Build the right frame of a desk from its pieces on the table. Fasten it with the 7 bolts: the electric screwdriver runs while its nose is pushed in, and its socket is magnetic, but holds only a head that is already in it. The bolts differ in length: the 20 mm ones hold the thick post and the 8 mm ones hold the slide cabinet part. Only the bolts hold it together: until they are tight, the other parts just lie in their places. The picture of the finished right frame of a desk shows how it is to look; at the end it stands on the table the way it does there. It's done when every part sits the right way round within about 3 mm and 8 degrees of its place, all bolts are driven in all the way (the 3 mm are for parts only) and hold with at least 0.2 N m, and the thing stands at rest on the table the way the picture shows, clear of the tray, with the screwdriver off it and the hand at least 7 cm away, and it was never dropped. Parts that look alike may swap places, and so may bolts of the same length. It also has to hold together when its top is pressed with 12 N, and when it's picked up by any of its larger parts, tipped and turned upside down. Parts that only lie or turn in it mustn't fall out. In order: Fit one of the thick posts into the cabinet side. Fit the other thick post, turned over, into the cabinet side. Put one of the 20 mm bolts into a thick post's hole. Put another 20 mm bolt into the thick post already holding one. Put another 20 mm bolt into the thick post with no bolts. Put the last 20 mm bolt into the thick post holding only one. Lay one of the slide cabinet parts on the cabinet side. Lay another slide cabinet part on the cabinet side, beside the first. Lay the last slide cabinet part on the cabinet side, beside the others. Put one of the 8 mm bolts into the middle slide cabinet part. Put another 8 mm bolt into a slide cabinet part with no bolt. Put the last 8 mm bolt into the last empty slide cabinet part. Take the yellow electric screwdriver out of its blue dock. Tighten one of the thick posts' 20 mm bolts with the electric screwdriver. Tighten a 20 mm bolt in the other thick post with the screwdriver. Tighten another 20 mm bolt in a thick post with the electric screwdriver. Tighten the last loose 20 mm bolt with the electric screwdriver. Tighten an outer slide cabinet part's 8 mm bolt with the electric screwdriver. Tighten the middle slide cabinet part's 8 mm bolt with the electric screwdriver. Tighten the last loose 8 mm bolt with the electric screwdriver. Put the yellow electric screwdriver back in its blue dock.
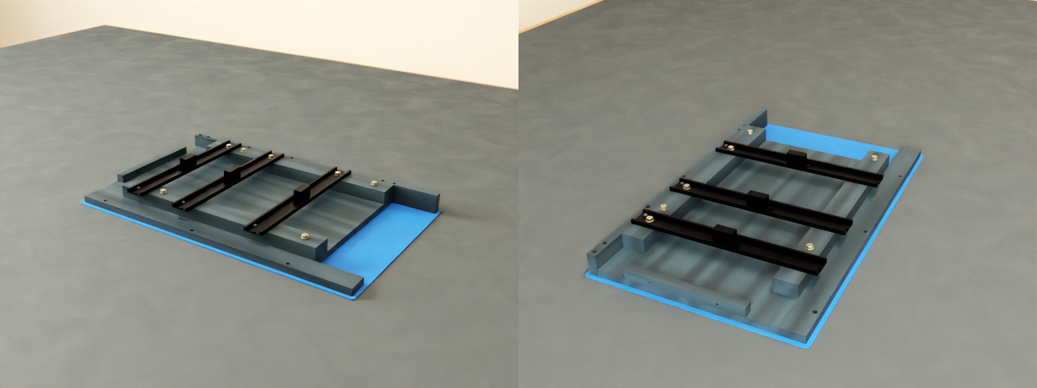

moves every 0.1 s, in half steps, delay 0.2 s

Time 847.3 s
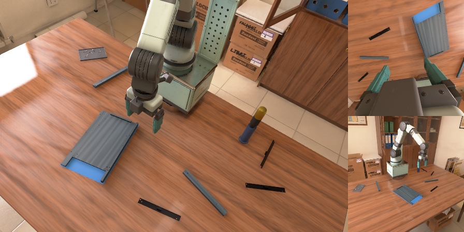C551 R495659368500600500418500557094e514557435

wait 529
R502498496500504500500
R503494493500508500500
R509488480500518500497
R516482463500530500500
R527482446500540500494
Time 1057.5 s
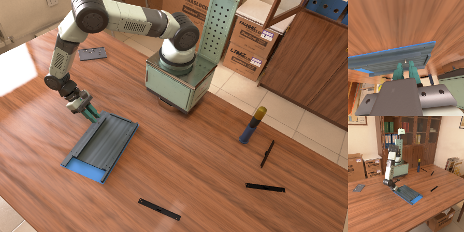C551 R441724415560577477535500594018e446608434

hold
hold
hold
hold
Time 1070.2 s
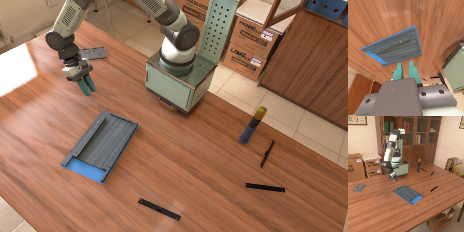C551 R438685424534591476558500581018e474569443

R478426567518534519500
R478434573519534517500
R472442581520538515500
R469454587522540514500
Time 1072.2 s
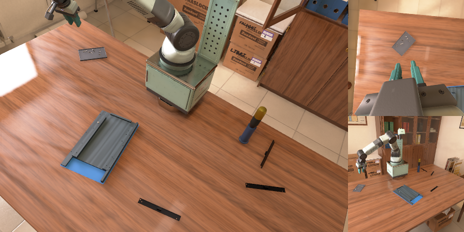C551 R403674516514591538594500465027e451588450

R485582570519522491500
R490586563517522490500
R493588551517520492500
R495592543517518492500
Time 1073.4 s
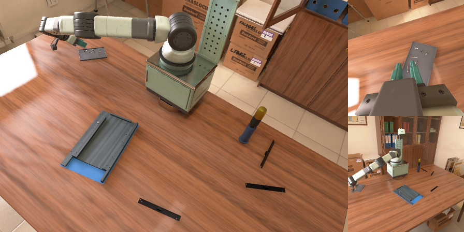C551 R399723542545572553575501434024e432645469

hold
hold
hold
hold
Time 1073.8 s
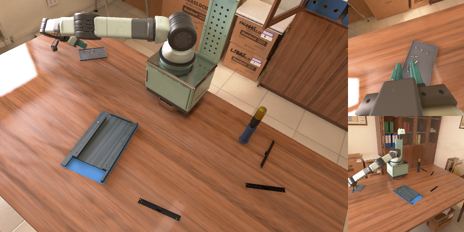C551 R399723542545572553576501435024e432645469

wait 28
R500500500500500500492
R500502500
R500506500
R500510500500500500496
R500514500
R500518500
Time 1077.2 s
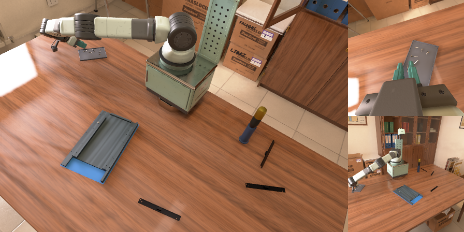C551 R399724542545572553576501435014e432646469

R500520500500502500500
R500518500
R502516501
R500516500
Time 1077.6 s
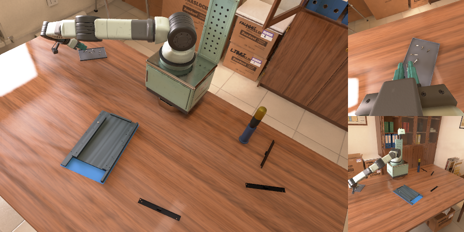C551 R399728542546572552575500434014e432649470

R500514500
R500510500
R500506500
hold
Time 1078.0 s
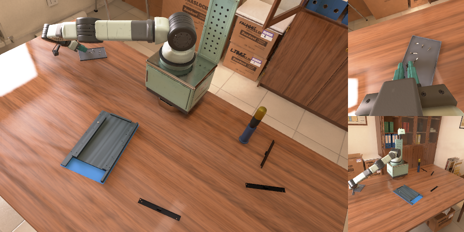C551 R399731542546572552575500434014e432651471

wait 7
R500502500
R500504500
hold
R500502500
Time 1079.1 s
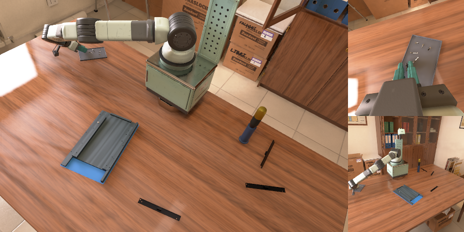C551 R399732542545572552575501434014e433652471

R500502500
R500504500500500500494
hold
hold
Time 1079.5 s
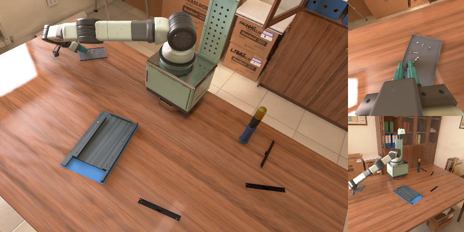C551 R399732542546572552575501434014e433652472

R499502502500500500497
R499504502
hold
hold
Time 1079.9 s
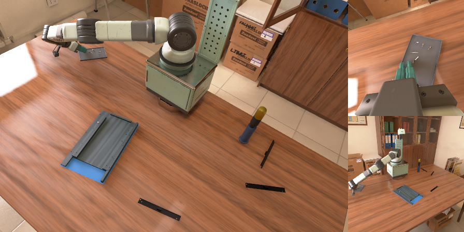C551 R399732542546572552575500434006e433652472

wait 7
Re499496506
hold
hold
hold
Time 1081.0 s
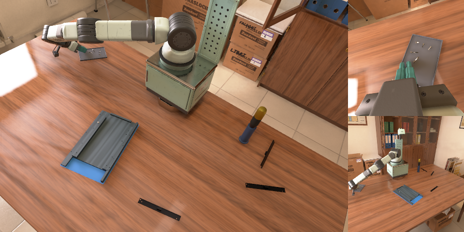C551 R399732542546572552575500434006e433652473

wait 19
R501500498
R502492496497498501500
R500478489491492507500
R501464477486484512500
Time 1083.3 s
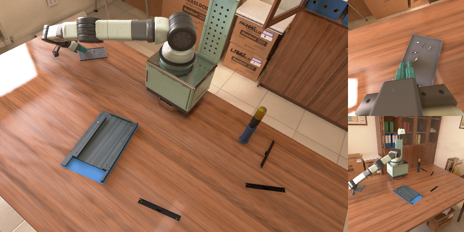C551 R399732542546572552575500434006e432651472

R504456454478474515500
R509456432473468517500
R513462414471464516500
R517470403472464514500
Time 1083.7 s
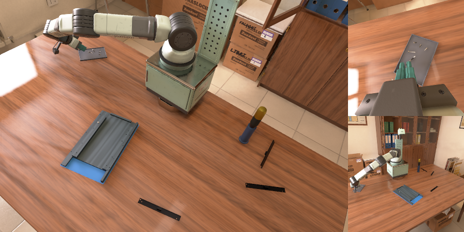C551 R400725535532582548584500445006e433629460

R518474397474464511500
R516478396477466508500
R517482394478468506500
R517486394477468503500
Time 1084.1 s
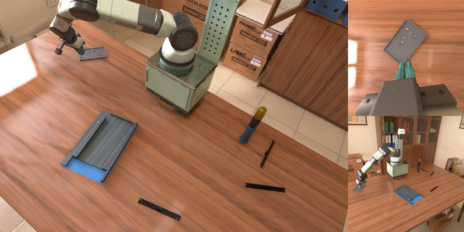C551 R403718515512592537595500469006e441606453

R514488395478470501500
R513490393480470502500
R515492393480470500500
R516492396481470498500
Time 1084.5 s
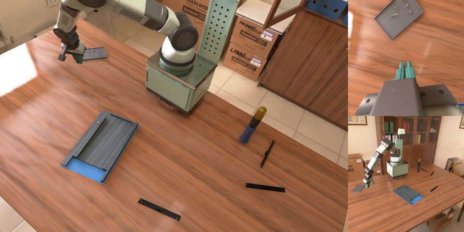C551 R406715492502597524600500492006e448593451

R516494396481470498500
R518494392482470497500
R517496394482472497500
R516498392481470494500
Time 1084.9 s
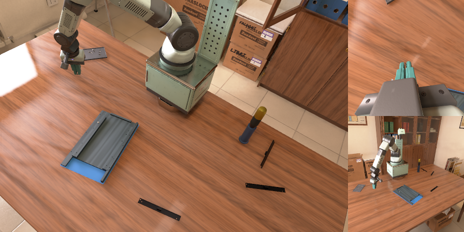C551 R409714470498599511599500515006e452586450

R517498394481470494500
R516498396481472494500e501498503
R516500396482472492500
R513502397484470491500
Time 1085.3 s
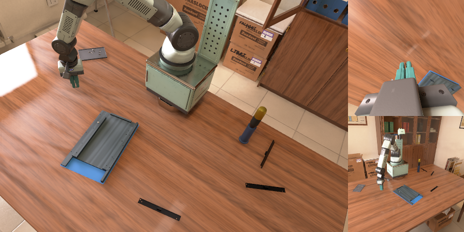C551 R413713448501600497593500536006e454585449

R515502393482468490500
R514502395482468490500
R515504393481470488500
R517508390482468486500
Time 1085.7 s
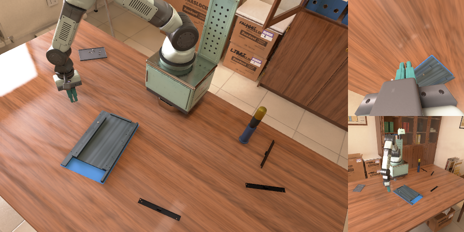C551 R416714426509599486583500555006e453588446

R515510393483468484500
R517510394482466481500
R517512394481464479500
R516516400482464477500
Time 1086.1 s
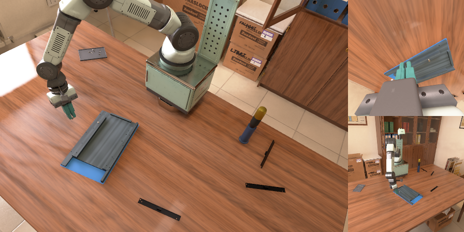C551 R419715403524595478568500573006e448598441

R513522414483464473500
R509526428484466471500
R507530449487474475500
R504530469491482481500
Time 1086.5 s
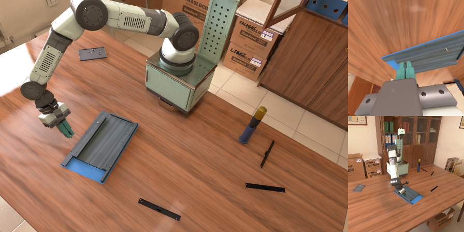C551 R422719383546585476546499589006e443618433

R502524486494490489500
R501516494496496494500
hold
hold
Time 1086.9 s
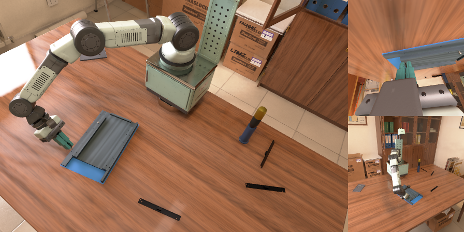C551 R423724377559578478535500594006e441633431

hold
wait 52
R502500501
R504502500
R508502497
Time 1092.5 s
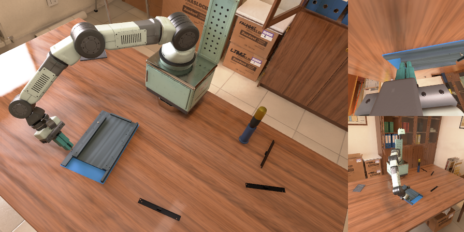C551 R423725377559577477535500593006e441633431

R511504494
R515504496
R515506496
R510504496
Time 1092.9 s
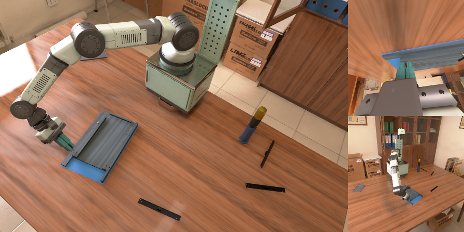C551 R425725377559577477535500593006e442632431

R505504498
R501504498
R500502500
hold
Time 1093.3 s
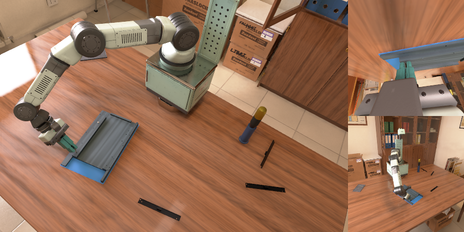C551 R426726376559577477535500593006e442632430

hold
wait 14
R500502500
R500506500
hold
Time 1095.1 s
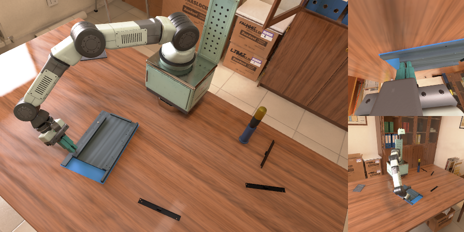C551 R426726376559577477535500593006e442632430

R500504500
hold
R500506500
hold
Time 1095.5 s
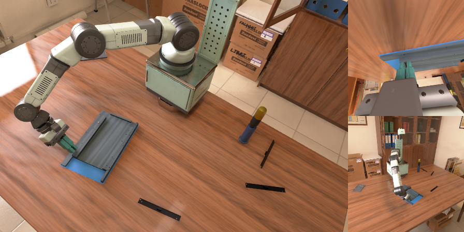C551 R426727376560577477535500594006e442632430

R502506501
hold
hold
R502508501
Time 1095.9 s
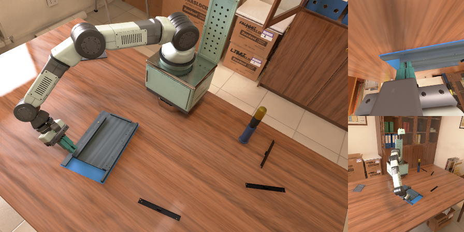C551 R426727376560577477535500594006e442633430

hold
hold
hold
hold
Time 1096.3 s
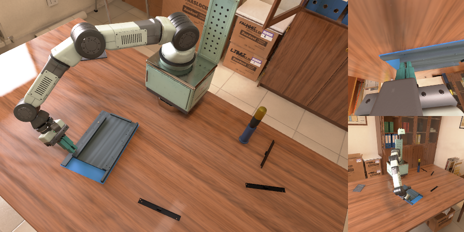C551 R426727376560577477535500593006e442633430

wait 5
R502506501
R502502501
R502498501
R502494501
R500492500
R498494499
hold
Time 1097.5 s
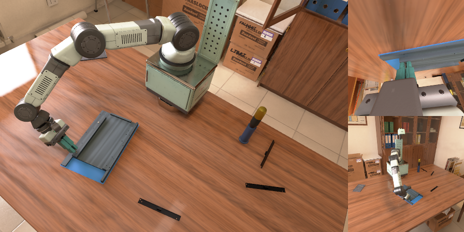C551 R427726376560577477535500594006e442631430

hold
hold
Re506496492
hold
hold
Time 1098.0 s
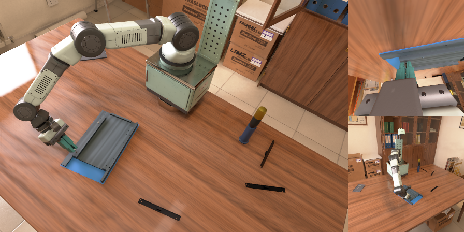C551 R426726376559577477536500593006e442631429

hold
hold
hold
hold
hold
hold
hold
hold
hold
hold
hold
R502500501
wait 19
R500502500
R500504500
hold
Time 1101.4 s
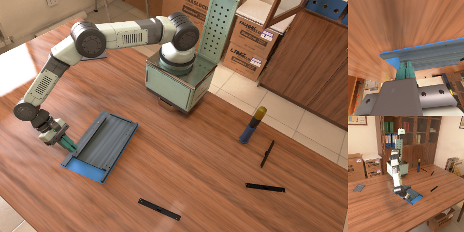C551 R427726376559577477535500593006e443631429

R500502500
R500502500
R500504500
hold
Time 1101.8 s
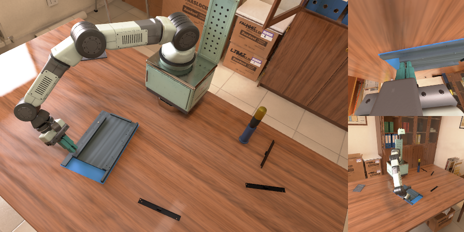C551 R427727376559577477535500594006e443631429

R500502500
R500502500
hold
R500504500
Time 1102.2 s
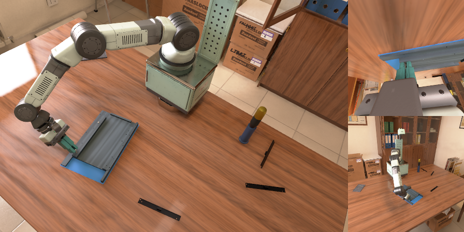C551 R427727376559577477535500594006e443632429

hold
hold
R500502500
hold
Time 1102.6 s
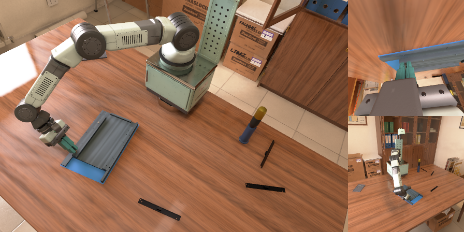C551 R427728376559577477535500593006e443632429

R500504500
hold
hold
R500502500
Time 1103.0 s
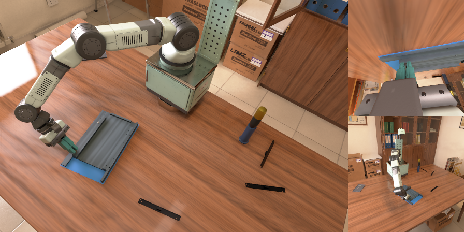C551 R427728376559577477535500593006e442633429

R500504500
hold
hold
hold
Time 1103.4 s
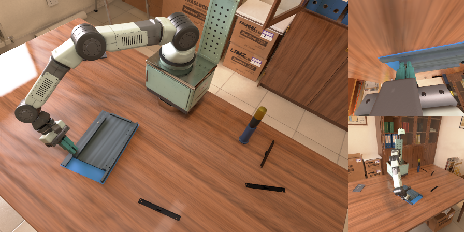C551 R427729376559577477535500594006e442633429

hold
hold
hold
Re508496486
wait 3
R500500500500500500505
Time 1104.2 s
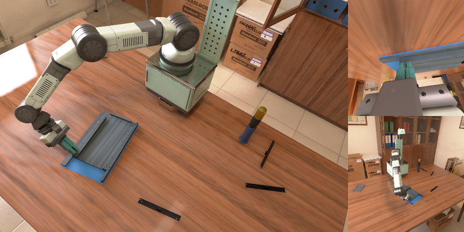C551 R427729376559577477535500593006e443633427

hold
R500500500500500500503
hold
hold
hold
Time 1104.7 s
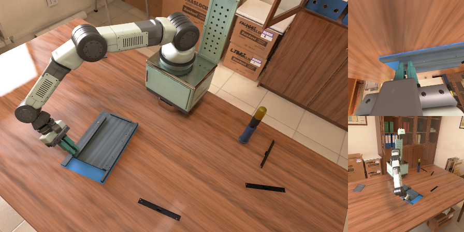C551 R427729376559577477535500593008e443633427

hold
hold
R500498500500500500504
R500494500
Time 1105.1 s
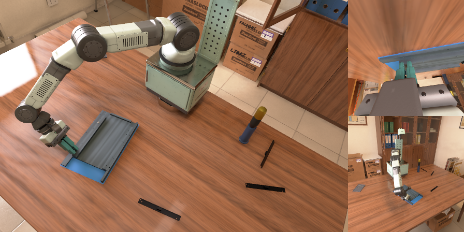C551 R427729376559577477535500593008e443633427

R500490500500500500508
R500484500
R500484500
R500486500
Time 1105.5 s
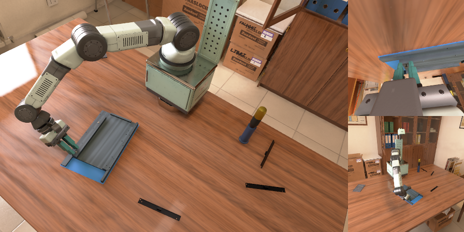C551 R427727376559577477535500594016e444631427

R500492500
hold
R500500500500500500505
R500500500
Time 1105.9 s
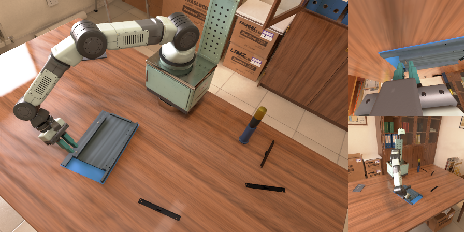C551 R427725376559577477536500593016e444629427

R500500500500500500497
hold
hold
hold
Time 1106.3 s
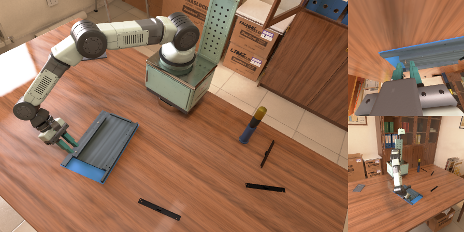C551 R427725376559577477536500593018e444629427

hold
hold
hold
hold
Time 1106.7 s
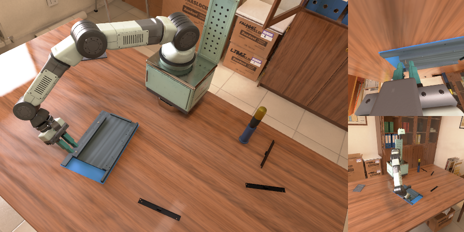C551 R427725376559577477536500593018e444629427

hold
hold
hold
hold
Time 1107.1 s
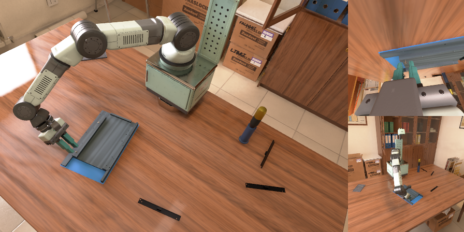C551 R427725376559577477536500593018e444629427

hold
hold
hold
hold
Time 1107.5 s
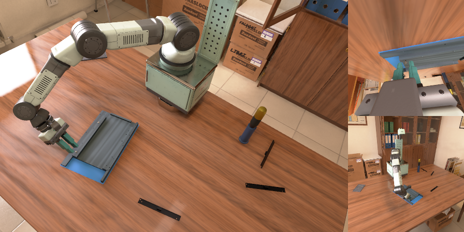C551 R427725376559577477536500593018e444629427

hold
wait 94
R499498502
R499494508502498505500
R497488518504498510500
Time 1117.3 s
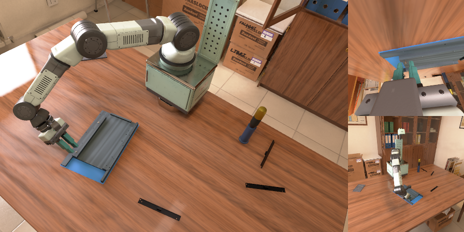C551 R427725376559577477536500593018e444629427

R495478537507496518500
R493474558508496523500
R488470580509494525500
R485474596510494524504
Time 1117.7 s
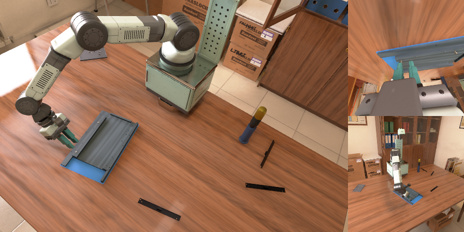C551 R426721383550584482533500594018e446617429

R482478603508494521500
R483486601507494518500
R481488605506494518500
R483488606506494518500
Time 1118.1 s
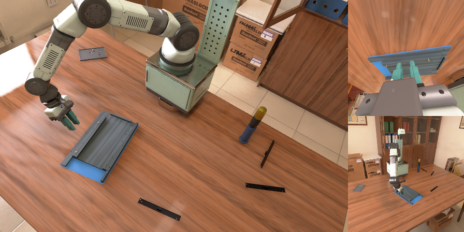C551 R422717404537592489530500596022e448601436

R486490605504494515500
R487494601504494515500
R486496605504496515503
R486494605505496513500
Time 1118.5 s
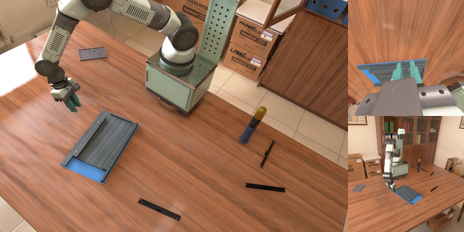C551 R419715426526596493525500597022e450592445

R483494606505496513500
R484496604503496512496
R484498604503494514500
R483500601503494514497
